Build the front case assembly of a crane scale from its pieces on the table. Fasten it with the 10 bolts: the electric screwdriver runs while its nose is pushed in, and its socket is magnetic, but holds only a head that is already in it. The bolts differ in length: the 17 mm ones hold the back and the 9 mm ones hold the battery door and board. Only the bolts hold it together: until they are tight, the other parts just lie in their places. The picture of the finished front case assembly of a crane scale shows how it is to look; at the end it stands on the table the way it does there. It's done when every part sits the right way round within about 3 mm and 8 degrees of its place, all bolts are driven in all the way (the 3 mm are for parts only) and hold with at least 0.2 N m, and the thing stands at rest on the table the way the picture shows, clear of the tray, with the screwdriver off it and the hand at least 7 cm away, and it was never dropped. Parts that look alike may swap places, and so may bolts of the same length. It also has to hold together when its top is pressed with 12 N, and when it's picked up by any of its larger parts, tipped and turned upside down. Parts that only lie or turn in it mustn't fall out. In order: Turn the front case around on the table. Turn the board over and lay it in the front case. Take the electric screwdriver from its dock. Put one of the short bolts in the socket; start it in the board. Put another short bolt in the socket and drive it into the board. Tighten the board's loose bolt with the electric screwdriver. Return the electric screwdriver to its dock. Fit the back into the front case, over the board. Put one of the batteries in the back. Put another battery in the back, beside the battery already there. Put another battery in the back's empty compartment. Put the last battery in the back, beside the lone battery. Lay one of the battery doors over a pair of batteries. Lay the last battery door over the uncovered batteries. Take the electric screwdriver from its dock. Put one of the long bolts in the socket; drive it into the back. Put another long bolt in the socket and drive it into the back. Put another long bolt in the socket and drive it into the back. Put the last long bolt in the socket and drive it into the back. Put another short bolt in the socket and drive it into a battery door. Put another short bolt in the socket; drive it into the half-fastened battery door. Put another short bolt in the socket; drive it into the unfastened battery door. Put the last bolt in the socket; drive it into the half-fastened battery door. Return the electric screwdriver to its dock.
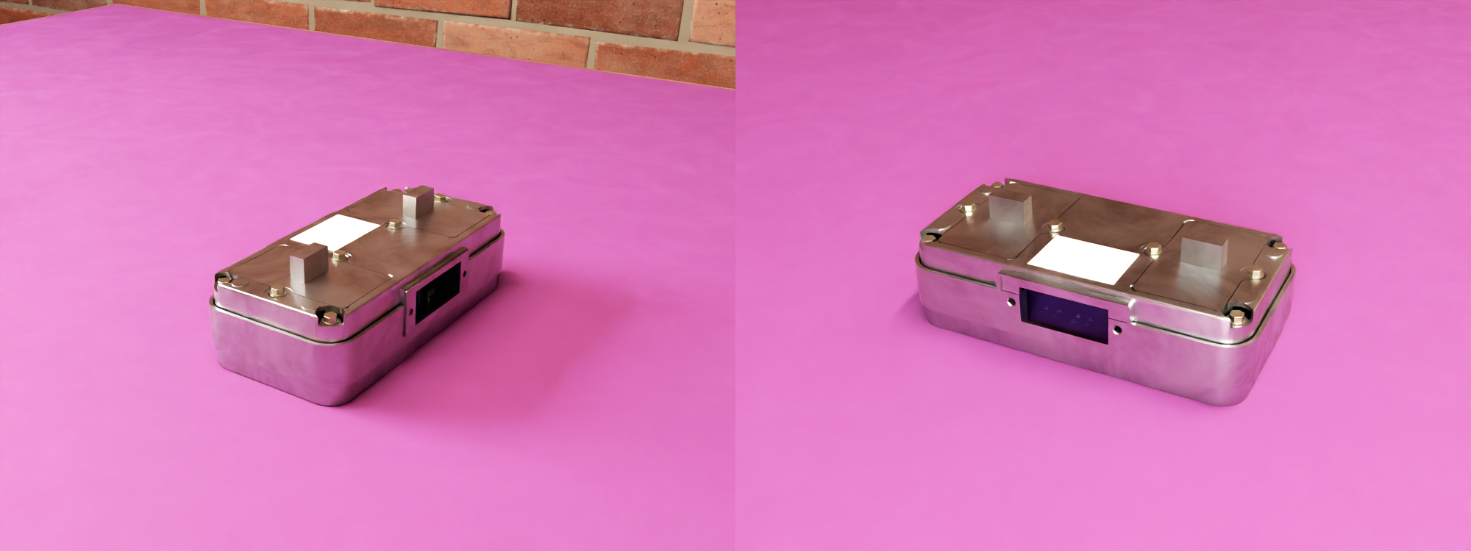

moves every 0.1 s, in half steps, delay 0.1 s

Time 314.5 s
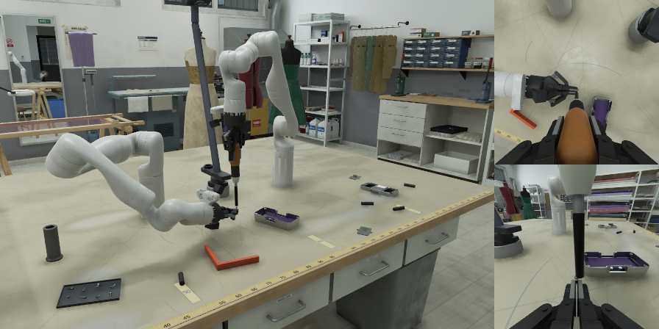C516 R485638578557528577580501441002e377567504 L485587580497600500551501586036e514491651

L500500500500502500500
L500498500
hold
Le508498497
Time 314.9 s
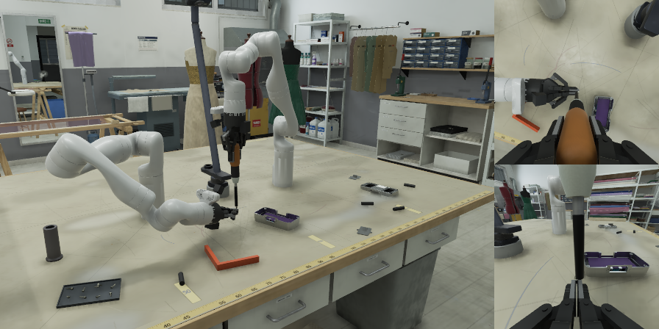C516 R485638578557528577580501441002e377567504 L485588580498600501553501585036e514491651

hold
hold
hold
hold
hold
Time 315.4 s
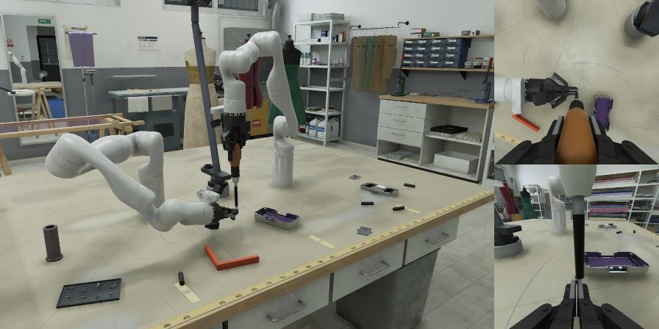C516 R485638578557528577580501441002e377567504 L485588580498600501553501585036e515491651

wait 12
L500494500500498500500
L500486500500492500500
L500480500500482500500
L502484501500464500500
L504494502500450500500
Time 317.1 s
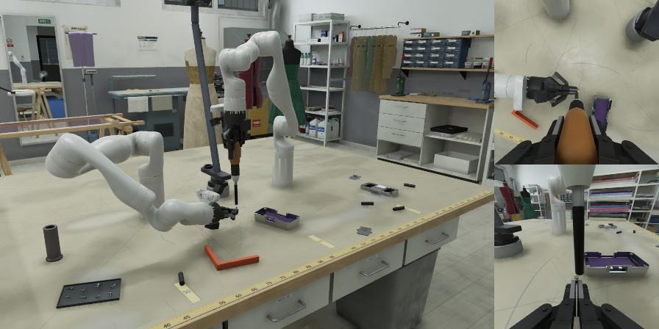C516 R485638578557528577580501441002e377567504 L485585580497600500544501590036e515491652

L503498504501444503500e486498513
L501496503499442502500
L502494501499442502500
L504496502499442502500
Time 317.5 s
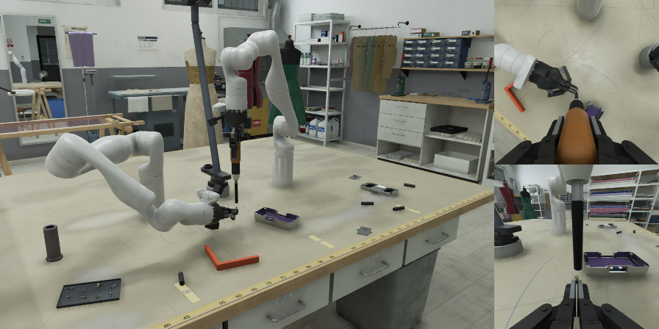C516 R485638578557528577580501441002e377567504 L486585580496600499508501600036e513490654

L504498502501444503500
L504498502502446501500
L501498503500458500500
L501498503500472500500
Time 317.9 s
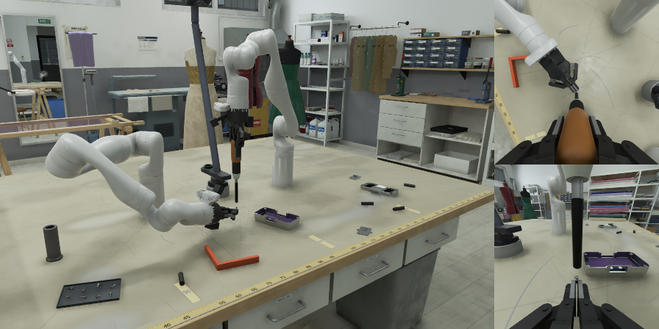C516 R485638578557528577580501441002e377567504 L487584581496600498462501593036e510489657

L502498501500486500500
hold
L500498500500498500500
hold
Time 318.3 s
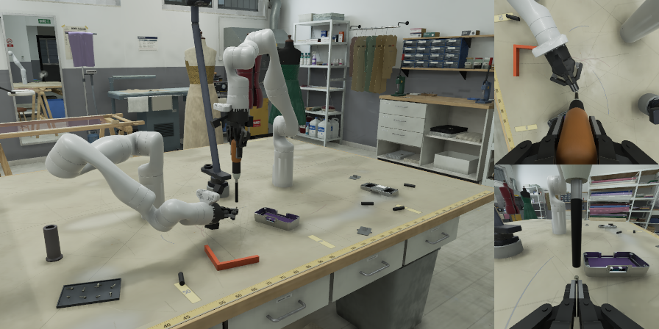C516 R485638578557528577580501441002e377567504 L487585581496600497454501589036e510489657

hold
hold
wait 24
L500498500500502500500
L498500499500514500500
